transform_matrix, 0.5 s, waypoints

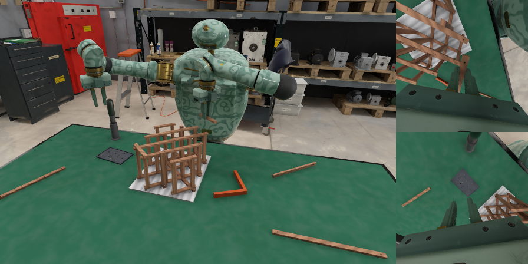R 439 -421 272, 0 0 -100, -74 67 0, 25. L 377 34 239, 0 1 -100, -77 64 1, 13. Base. Camera 1252 193 628, -86 -19 -47, -22 97 2
right matrix: -0.670 -0.742 0.002 0.439 -0.742 0.670 0.001 -0.421 -0.002 -0.001 -1.000 0.272; gripper: 0.025
left matrix: -0.638 -0.770 0.002 0.377 -0.770 0.638 0.011 0.034 -0.010 0.005 -1.000 0.239; gripper: 0.013
base: 0.000 0.000 0.000

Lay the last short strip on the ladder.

right matrix: -0.670 -0.743 0.002 0.438 -0.743 0.670 0.002 -0.421 -0.003 -0.001 -1.000 0.272
left matrix: -0.672 -0.741 0.006 0.379 -0.741 0.672 0.002 -0.020 -0.006 -0.003 -1.000 0.202; gripper: 0.000
